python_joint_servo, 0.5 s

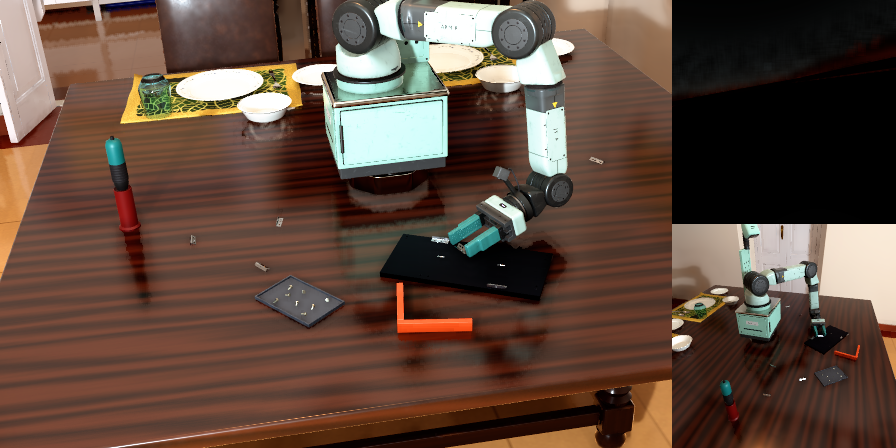R joints -48 80 -4 92 -61 74 -9, 392 82 29, 33 -90 -27, 94 35 0, 47. Camera 1885 -324 947, -87 9 -49, 14 99 -6
arm.servo_j([-0.833, 1.398, -0.069, 1.612, -1.056, 1.298, -0.155])
arm.gripper.move(0.047)

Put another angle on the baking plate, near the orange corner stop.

arm.servo_j([-0.832, 1.394, -0.069, 1.615, -1.056, 1.297, -0.159])
arm.gripper.move(0.046)
